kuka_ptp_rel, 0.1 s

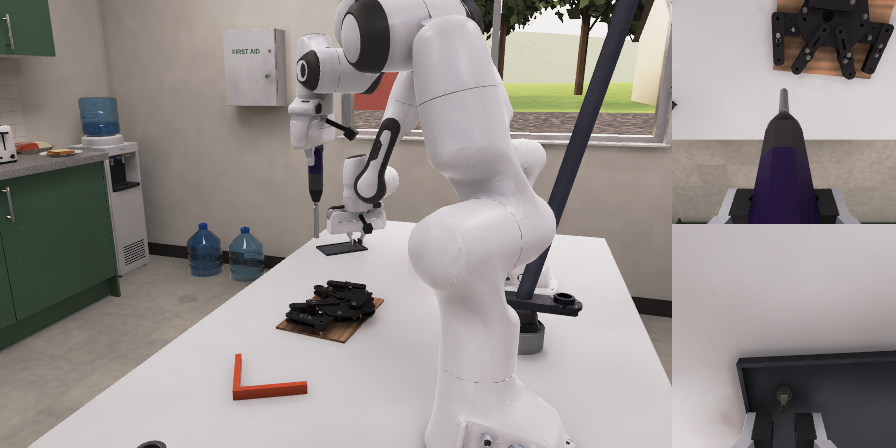R joints -32 27 11 136 -16 17 43, 525 -519 27, 0 0 -100, 77 64 0, 12. L joints 29 17 20 93 -7 70 51, 504 -113 359, 2 0 -100, 0 100 0, 34. Camera 17 1080 545, 33 -91 -26, -94 -34 -1

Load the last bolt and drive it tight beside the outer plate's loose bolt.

R: PTP_REL {A1 0.16, A2 0.26, A3 -0.15, A4 -0.07, A5 -0.09, A6 -0.20, A7 0.11}
L: GRIP(23.9)
